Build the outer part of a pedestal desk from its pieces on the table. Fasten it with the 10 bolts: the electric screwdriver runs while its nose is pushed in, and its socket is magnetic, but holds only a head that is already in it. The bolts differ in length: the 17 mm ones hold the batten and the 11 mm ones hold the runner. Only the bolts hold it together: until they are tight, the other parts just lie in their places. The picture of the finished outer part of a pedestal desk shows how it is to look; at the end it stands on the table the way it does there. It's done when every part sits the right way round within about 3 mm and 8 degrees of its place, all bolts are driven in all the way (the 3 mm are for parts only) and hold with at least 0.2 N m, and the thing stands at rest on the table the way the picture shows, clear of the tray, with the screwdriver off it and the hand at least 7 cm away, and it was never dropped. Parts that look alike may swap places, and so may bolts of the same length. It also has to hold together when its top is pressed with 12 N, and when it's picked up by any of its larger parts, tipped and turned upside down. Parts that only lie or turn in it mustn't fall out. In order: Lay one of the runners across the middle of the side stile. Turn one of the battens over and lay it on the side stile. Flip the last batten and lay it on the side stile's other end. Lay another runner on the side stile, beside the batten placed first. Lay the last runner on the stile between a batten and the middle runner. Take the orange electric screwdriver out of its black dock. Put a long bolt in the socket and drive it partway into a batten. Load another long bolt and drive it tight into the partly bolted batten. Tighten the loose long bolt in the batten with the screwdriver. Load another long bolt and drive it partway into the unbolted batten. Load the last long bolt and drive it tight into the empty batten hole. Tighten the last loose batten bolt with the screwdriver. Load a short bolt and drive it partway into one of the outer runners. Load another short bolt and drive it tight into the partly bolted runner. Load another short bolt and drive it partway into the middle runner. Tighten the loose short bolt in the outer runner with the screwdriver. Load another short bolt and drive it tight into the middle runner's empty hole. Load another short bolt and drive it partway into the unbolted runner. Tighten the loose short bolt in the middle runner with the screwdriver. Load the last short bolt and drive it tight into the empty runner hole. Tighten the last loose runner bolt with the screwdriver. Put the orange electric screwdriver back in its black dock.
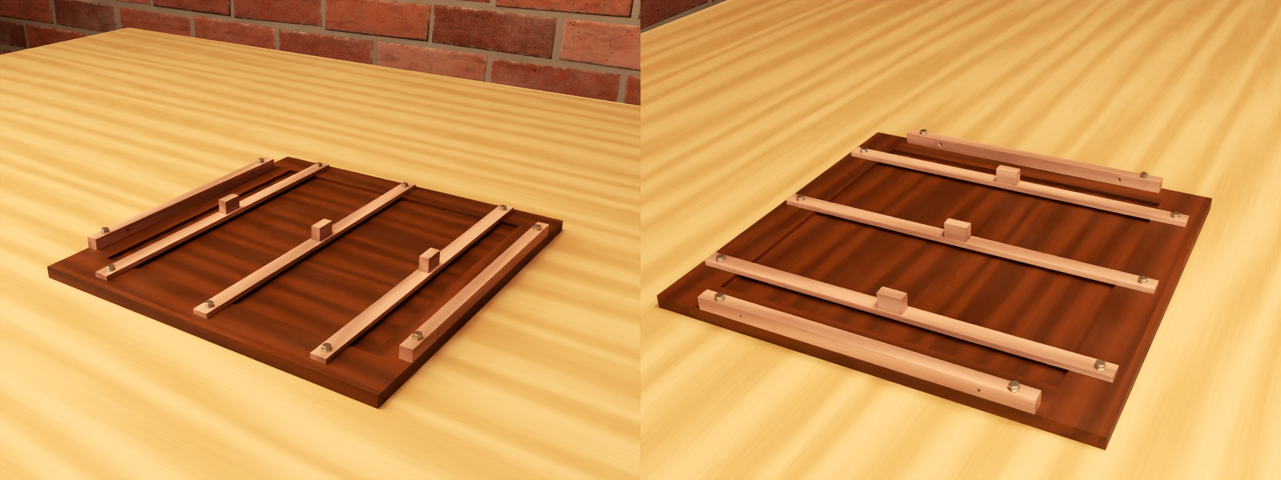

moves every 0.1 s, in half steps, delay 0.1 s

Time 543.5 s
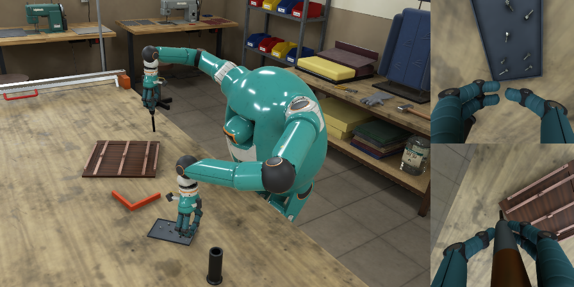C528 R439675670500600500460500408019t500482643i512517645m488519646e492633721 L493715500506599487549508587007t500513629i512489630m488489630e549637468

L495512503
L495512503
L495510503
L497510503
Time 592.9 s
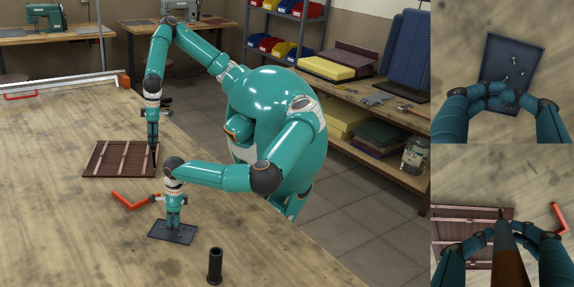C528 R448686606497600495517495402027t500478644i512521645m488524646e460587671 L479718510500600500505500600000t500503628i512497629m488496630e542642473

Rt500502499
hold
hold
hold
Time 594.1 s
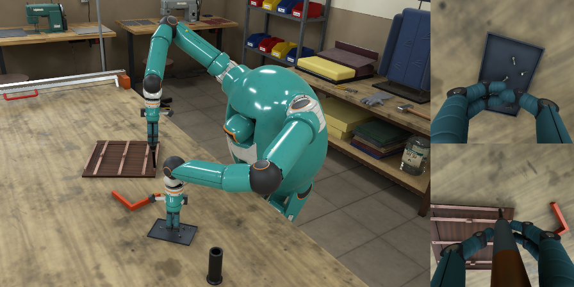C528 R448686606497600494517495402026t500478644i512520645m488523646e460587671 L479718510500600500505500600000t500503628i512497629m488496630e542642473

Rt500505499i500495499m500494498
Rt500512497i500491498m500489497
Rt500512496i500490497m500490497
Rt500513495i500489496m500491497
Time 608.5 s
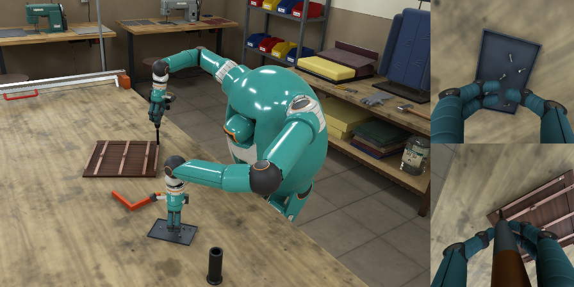C528 R447686658492600498463495407019t500481644i512518645m488519645e492630722 L480718511500600500508500600007t500513630i512489631m488488631e541643474

L490510500500504500500
L492510500500506500500
L494510500
L496510499
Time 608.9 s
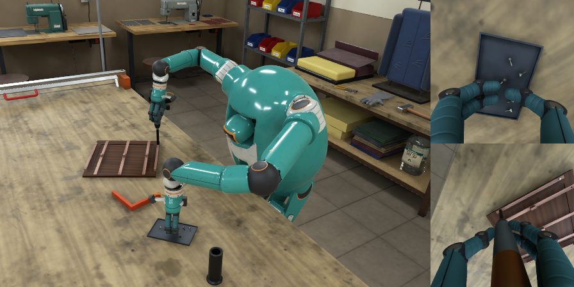C528 R447686658492600498463495407019t500481644i512518645m488519645e492630722 L478720510500600500512500599007t500513630i512489631m488488631e541644474

L498512499
L498512500
L498510500
L498508500
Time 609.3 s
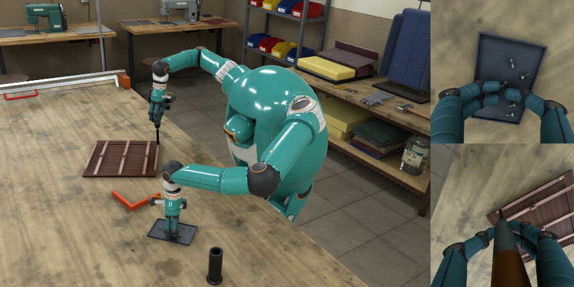C528 R447686658492600498463495407019t500481644i512518645m488519645e492630722 L478723510500600500512500599007t500513630i512489631m488488631e540645475

L498508500
L498508500
L498506500
L498500500
Li500499500
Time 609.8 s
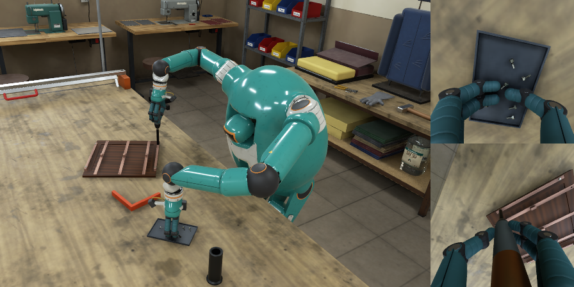C528 R447686658492600498463495407019t500481644i512518645m488519645e492630722 L478723510500600500512500599007t500513630i512488630m488488631e540645475

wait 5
Lt500497500i500502500m500503500
Lt500495500i500505500m500505500
Lt500495500m500505500
Lt500495500i500505500m500505500
L499502502t500500499i500500499m500501499
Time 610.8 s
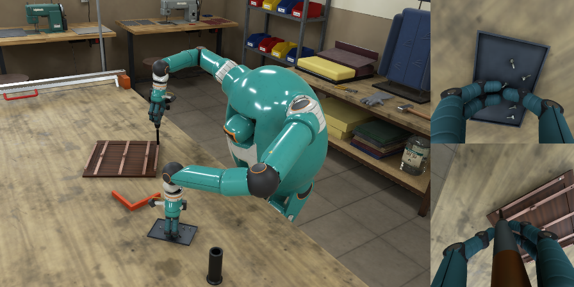C528 R447686658492600498463495407019t500481644i512518645m488519645e492630722 L478723510500600500512500599000t500508630i512492631m488493631e540645475

Lt500498498i500502499m500502499
Lt500496497i500504498m500504498
L498498500
L498494500
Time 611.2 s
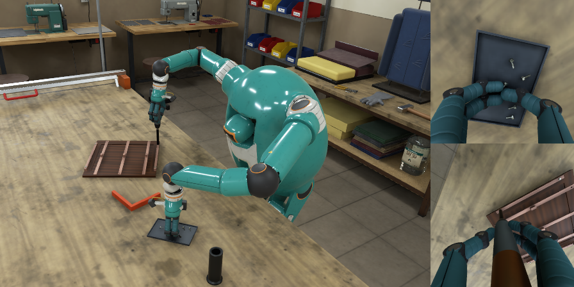C528 R447686658492600498463495407019t500481644i512518645m488519645e492630722 L478723510500600500512500599000t500506628i512494630m488495630e540646475

L498488500t500499500i500501500
L498482500
L498478500t500498499
L498476500
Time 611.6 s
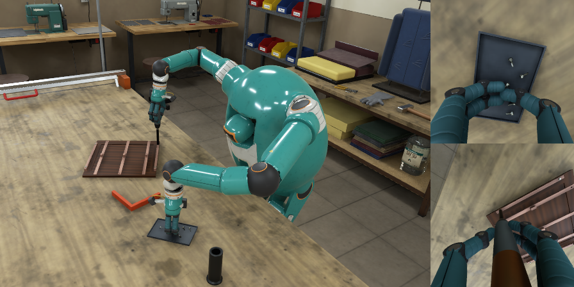C528 R447686658492600498463495407019t500481644i512518645m488519645e492630722 L478720510500600500512500599000t500505628i512495630m488496630e541643474

L499484502
L499494502
hold
hold
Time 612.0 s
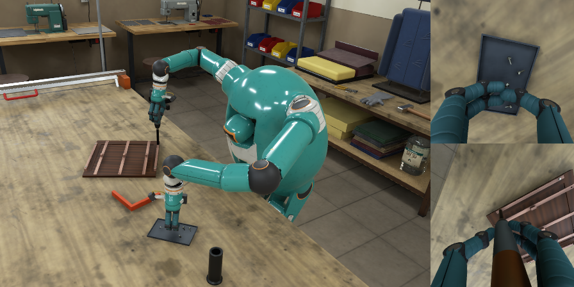C528 R447686658492600498463495407019t500481644i512518645m488519645e492630722 L478717510500600500512500599000t500505628i512495630m488496630e541642474

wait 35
R500518502
R500506502
R499494504498500499500
R491492513490500494500
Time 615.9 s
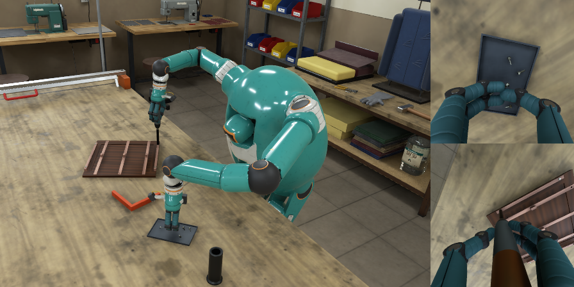C528 R447685658493600497463495407019t500481644i512518646m488519645e492630722 L478717511500600500512500599000t500505628i512495630m488496630e541642474

R485500524481500488500
R481502532476500485500 L500500500
R480504536473500484500
R478508536473502484500
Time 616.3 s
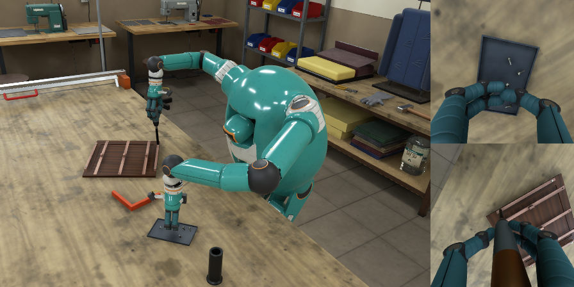C528 R443685664504598480462483409019t500481644i512518646m488519646e498637724 L478717510500600500512500599000t500505628i512495630m488496630e541642474

R480510536474502486500
R483510529478500487500
R487506522485500489500
R491498515
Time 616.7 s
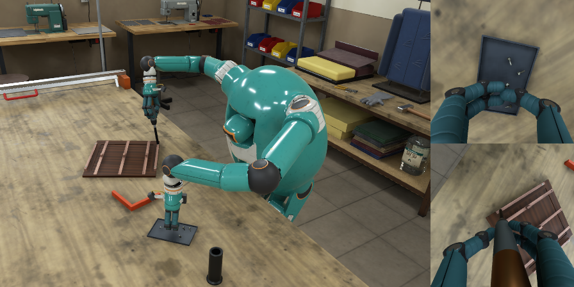C528 R440687669513593464459472413019t500482644i512518646m488519646e499641724 L478717510500600500512500599000t500505628i512495630m488496630e541642474

R496488507 L500502500500502500500
R500478502507500502500
R502468500514500505500
R501450496523500509500
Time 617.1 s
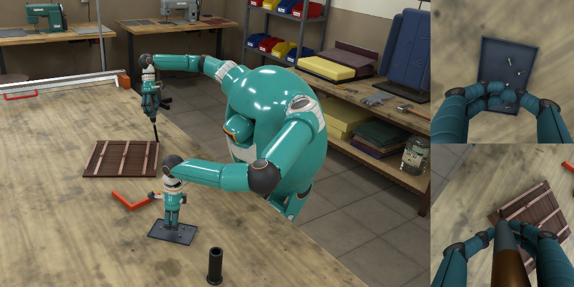C528 R439683671512594467459475412019t500481644i512518646m488519646e498639723 L478717510500600500512500599000t500505628i512495630m488496630e541642474

R500432494532500511500
R502424493536500514500
R502428493536500512500e470444489
R501444496527500510500
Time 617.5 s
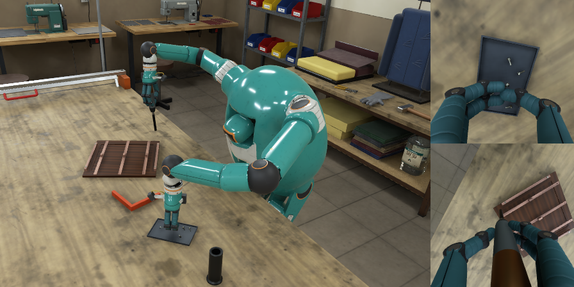C528 R440669670504599489460491409019t500482644i512518646m488519646e494631723 L478717510500600500512500599000t500505628i512495630m488496630e541642474

R501466498516500506500e486466493
R500484500507500502500 Le500498502
Re498490499
hold
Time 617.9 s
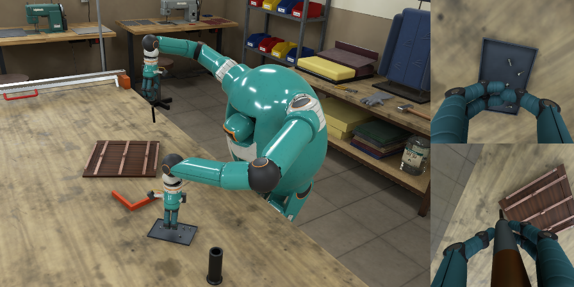C528 R440664670500600500460500408019t500482644i512518646m488519646e491624721 L478718511500600500512500599000t500505628i512495630m488496630e541641474

hold
hold
R500498500
hold
R499500496
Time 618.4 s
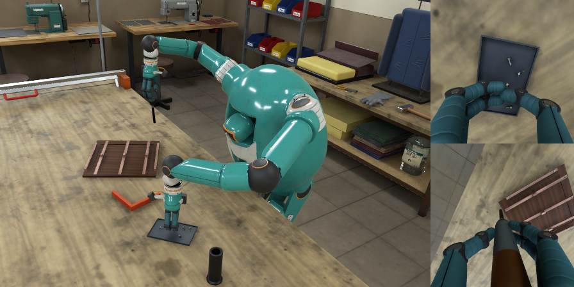C528 R440663670500600500460500408019t500482644i512518646m488519646e491624721 L478717511500600500512500599000t500505628i512495630m488496630e541642474

R500502492500498500500
R499504486498496500500
R497508478497494503500e491510496
R495510472497492503500
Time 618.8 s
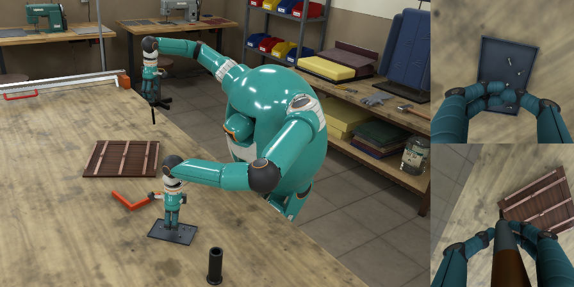C528 R439664668500600499462499407019t500482644i512518646m488519646e490623721 L478717510500600500512500599000t500505628i512495630m488496630e541642474

R496512468494492501500e484514492
R497514462492490502500e481518490
R495516454493488504500e479516489
R495512448493488504500e476510487
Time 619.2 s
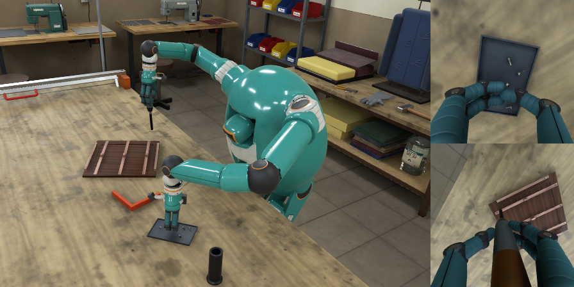C528 R438667660498600495469494405019t500482644i512518646m488519646e487627719 L478717510500600500512500599000t500505628i512495630m488496630e541642474

R496514443490486502500e473510484 Le500498502
R495510439489484505500e471508484
R499510436489484505500e471502483
R502516435490484500500e468506479
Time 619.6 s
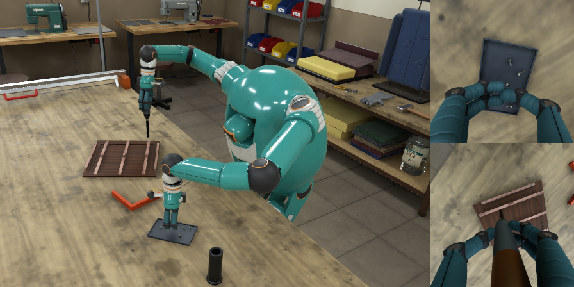C528 R437671645496599487481486403019t500482644i512518646m488519646e479628714 L478717511500600500512500599000t500505628i512495630m488496630e541642474

R501506432488482503500e467504477 Le500498500
R501504432488482503500e467502477
R503500431486482503500e469492477 Le501492504
R507508438488484501500e469502477
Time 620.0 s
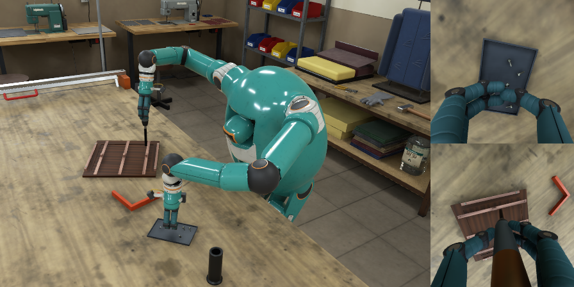C528 R438673632497598480493479402019t500482644i512518646m488519646e474627711 L478717511500600500512500599000t500505628i512495630m488496630e541642473

R505492439486484501500e474494478 Le501490504
R509504446489486499500e471506476
R507492445488486501500e473504476 Le500494502
R511502446489484499500
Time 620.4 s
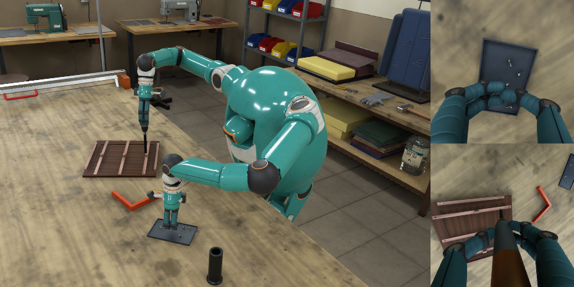C528 R439673619499596471505471404019t500482644i512518646m488519646e467627705 L478718511500600500512500599000t500505628i512495630m488496630e541642473

R510486442488484501500
R516500440489484499500e470514470
R515488436485484500500e472504470
R517486436484482500500e474500469
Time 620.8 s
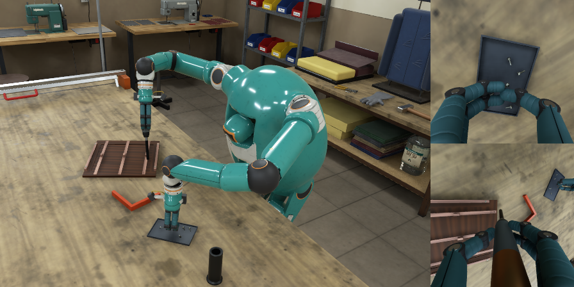C528 R442671605503593463516463409019t500482644i512518646m488519646e461630699 L478717510500600500512500599000t500505628i512495630m488496630e541642474

R519486435485482498500e473498468
R520482439485482498500e476488469
R519484446485484498500e479484474
R518486450486486495500e484482477
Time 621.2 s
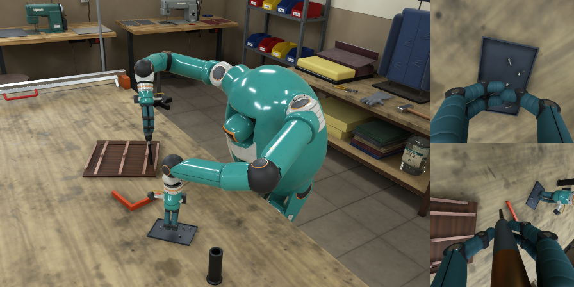C528 R447668590512587453528451417019t500482644i512517646m488519646e453629690 L478718511501600500512500599000t500505628i512495630m488496630e541643474

R517480454487488497500e487474481
R515482461487490497500e490474484
R515496469490492494500e490484486
R510482473489494499500e495476489
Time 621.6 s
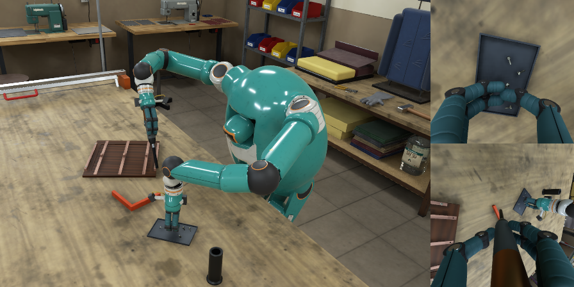C528 R451665582518583447533444424019t500482644i512517646m488519646e451625687 L478718511501600500512500599000t500505628i512495630m488496630e541643474

R511488477491494498500e495480489
R510490481493494498500e496484491
R506490484493496498500e498484492
R505494488495498497500
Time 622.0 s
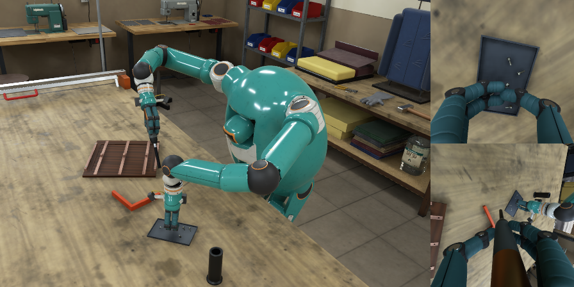C528 R453663577521579443535439429019t500482644i512517646m488519646e450621684 L478717510500600500512500599000t500505628i512495630m488496630e541642474

R502494491496498499500e499490496
R503498495
R501496498
hold
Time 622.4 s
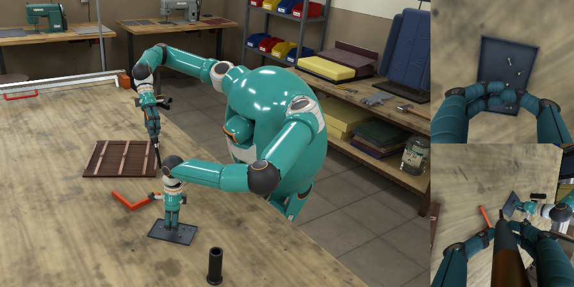C528 R454662575523578441536437431019t500482644i512517646m488519646e450619683 L478717510500600500512500599000t500505628i512495630m488496630e541642474

R500498500
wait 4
R500500500 L500500502
R501510496 L497498513510500506500
R502522493 L493496531524502513500
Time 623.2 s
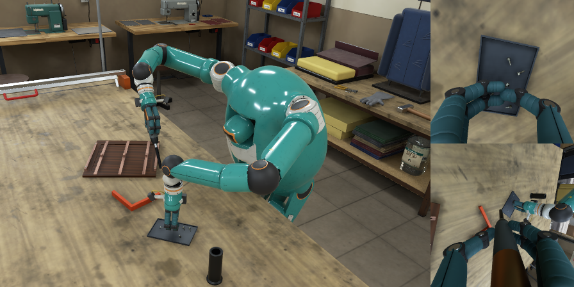C528 R454663574523578441536437431019t500482644i512517646m488519646e449619683 L478717512498600503513497599000t500505628i512495630m488496630e541643473

R506532490t500528486 L490494552542504520500
R506534490 L487490573557508529500t500499499
R506524492 L484490584567508537500
R503512495 L480492592572508542500
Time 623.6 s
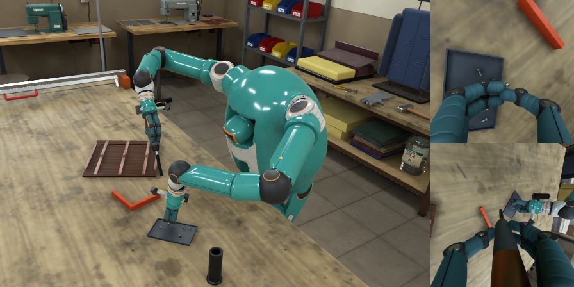C528 R455669572523578441536437431019t500482644i512517646m488519646e448623681 L474715528480589541521463590000t500505628i512495630m488496630e552651470

R500506498 L479492588568508543500
R500504498 L477492580562506540500
R505510495 L482494560547504532500t500498499i500502499
R508520490500500498500 L490498535530502521500t500497499m500502499
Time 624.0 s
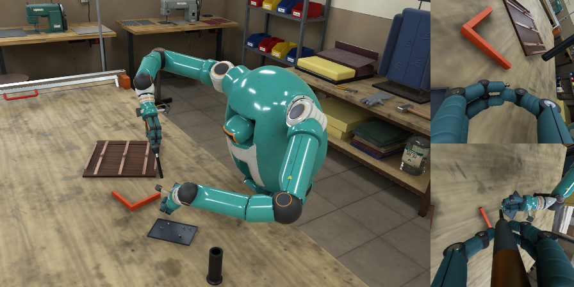C528 R455671572523578441536437431019t500482644i512517646m488519646e448623681 L470713544463557573538437568000t500505628i512496630m488496630e559666474

R510530483e492512484 L498498515515500511500m500503499
R509534479 Li500502499
R508524482 L500500500502500501500t500497498
R506518490 Li500503499
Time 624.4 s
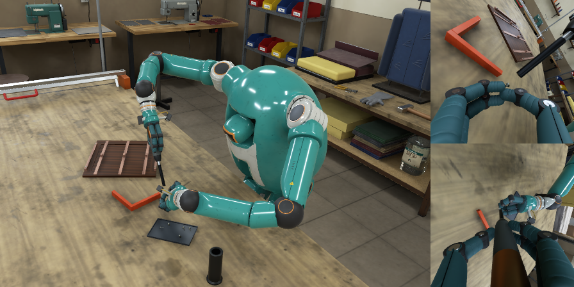C528 R457677568524577441535437431019t500481644i512517646m488519646e446626677 L469712547460547578543434562000t500505628i512496630m488497630e562674478

R503506495
Lm500503498
hold
hold
hold
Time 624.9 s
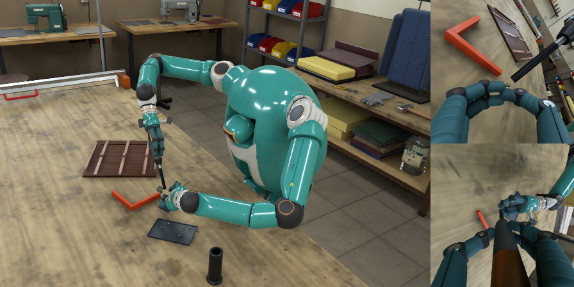C528 R458679567523577441535437431019t500481644i512517646m488519646e445628676 L469712547460547579543434561000t500505628i512496630m488497630e563675478

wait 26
R502504500
R506510499
R505512497
R503508497 L500498500
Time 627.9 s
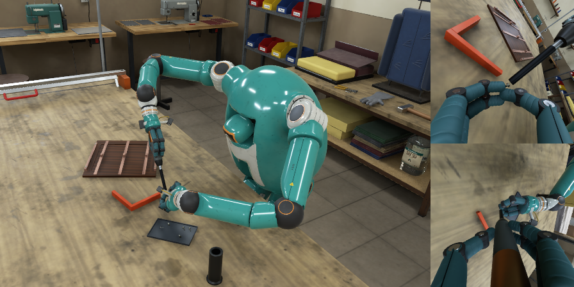C528 R458681566523577441535437431019t500481644i512517646m488519646e445629675 L469712547460547579543434561000t500505628i512496630m488497630e563675478

R503506497
R501506498
R500504500501504498500
R500504502503510495500
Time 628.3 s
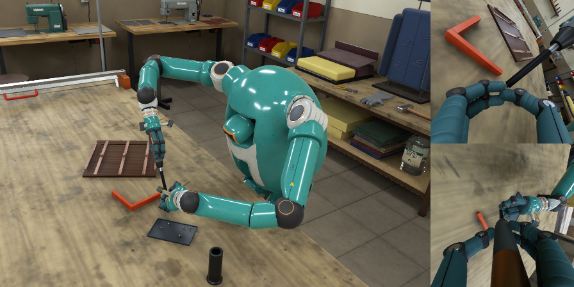C528 R459682566523577441534437430019t500482644i512517646m488519646e445630675 L469712547460547579543434561000t500504628i512496630m488497630e563674478

R500502502505518488500
R500500498510528481500
R503498495513534478500
R505496497513538476500
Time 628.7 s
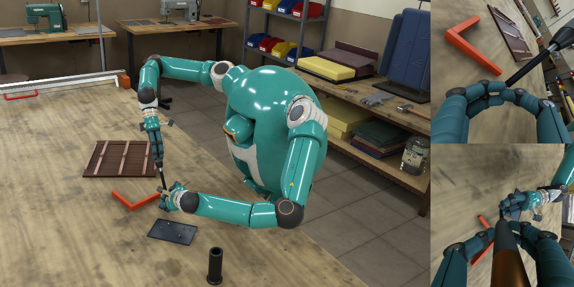C528 R459682566522578442512439422019t500482644i512517646m488519646e445629674 L469712547460547579543434561000t500504628i512496630m488497630e563675478

R506498499514542474500
R505500503514542472500
R500500502508526482500
R498500500501504496500
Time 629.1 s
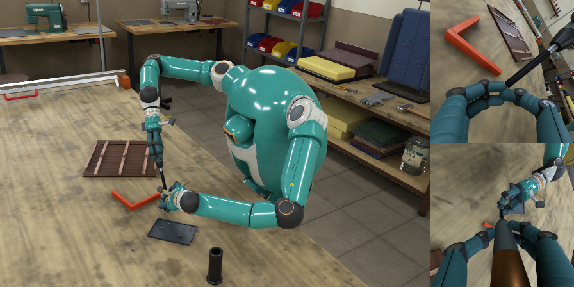C528 R459682566520580443480446418019t500482644i512517646m488519646e444629674 L469712547460547579543434561000t500504628i512496630m488497630e563675478

R498500499495484512500
R497500497491468521500e500498498
R499500496488460526500
R501500498486458528500 Lt500497498
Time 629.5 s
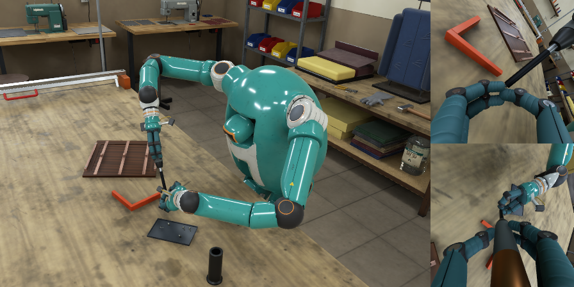C528 R459682566521579442498441419019t500481644i512517646m488519646e444629674 L469712547460547579543434561000t500504628i512496630m488497630e563674478

R502500500486460528500 Lt500498499m500502499
R500500502488460526500 Li500502499
R499500502488460526500
R498502500486460526500
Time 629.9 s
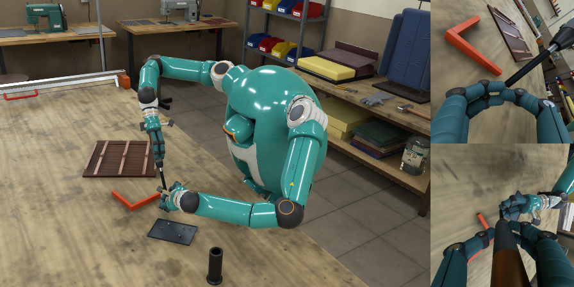C528 R459682566523578441539437433019t500482644i512517646m488519646e445630675 L469712547460547579543434561000t500505628i512496630m488497630e563674478

R498500499486458526500
R500498498488458528500
R500498498488460528500
R500500498486460526500
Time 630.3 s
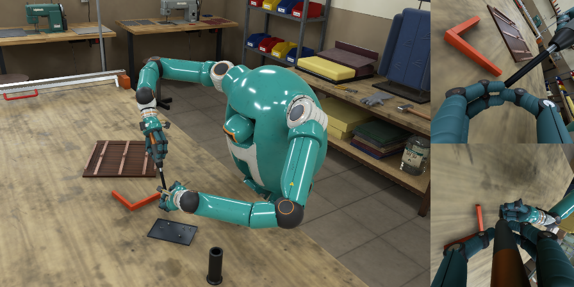C528 R458682566526577441569443456019t500481644i512517646m488519646e445632675 L469712547460547579543434561000t500505628i512496630m488497630e563674478

R500500500486460526500e500502498
R500500500486460526500
R500498500486460526500
R500498500488460526500
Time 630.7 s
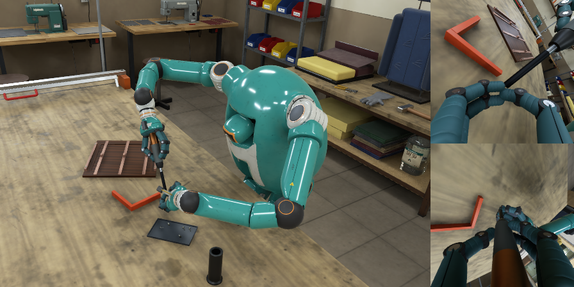C528 R458682566529576442588456486019t500481644i512517646m488519646e445633674 L469712547460547579543434561000t500505628i512496630m488497630e563674478

R500498500492472518500
Lt500498499
hold
hold
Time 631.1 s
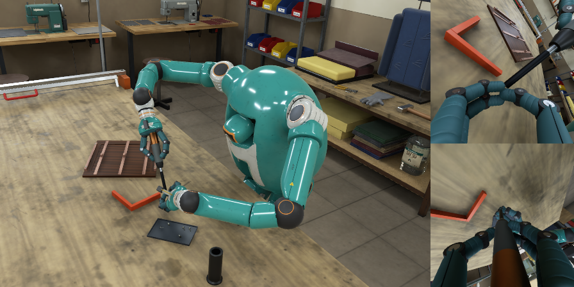C528 R458682566529576443593463498019t500481644i512517646m488519646e445634674 L469712547460547579543434561000t500505629i512496630m488497630e563674478

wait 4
L501500498
L503504495t500499499i500502499
L502508493m500501499
L504512491i500501499
L504512491
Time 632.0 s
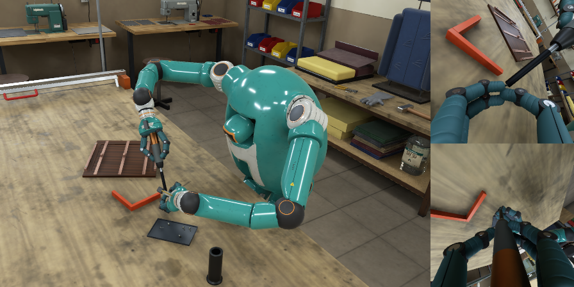C528 R458682565530576442593463498019t500481644i512517646m488519646e445634674 L469713546460547579543434561000t500505629i512496630m488497630e563675478

L502508491t500499500m500501500
L503506495
L503506497
hold
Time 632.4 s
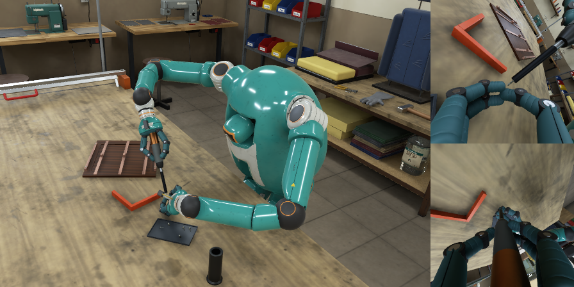C528 R458682566530576443593463498019t500481644i512517646m488519646e445634674 L470715545460547579543434561000t500505629i512496630m488496630e564676478

hold
L500500500
hold
hold
hold
L500500500
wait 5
